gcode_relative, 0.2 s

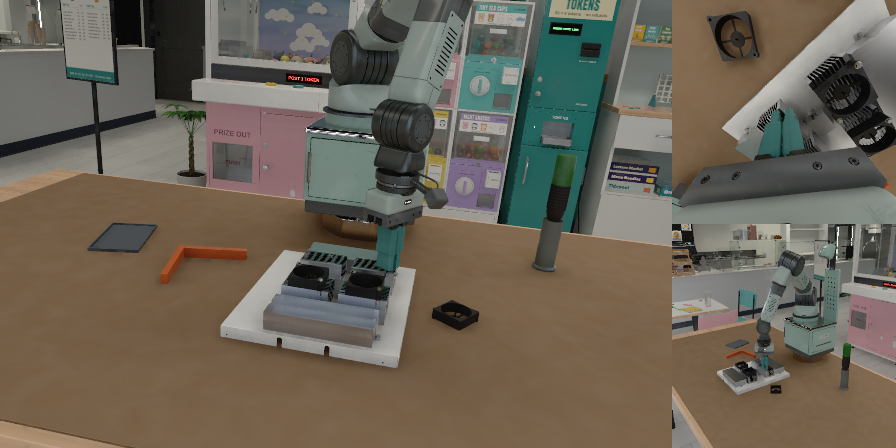R 377 95 81, 0 0 -100, 85 -53 0, 6. Camera 1210 152 428, -93 -17 -33, -20 98 7

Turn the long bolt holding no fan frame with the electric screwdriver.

G91 G1 X0.0 Y0.0 Z0.0 A0.0 B0.0 C0.7 S0.0
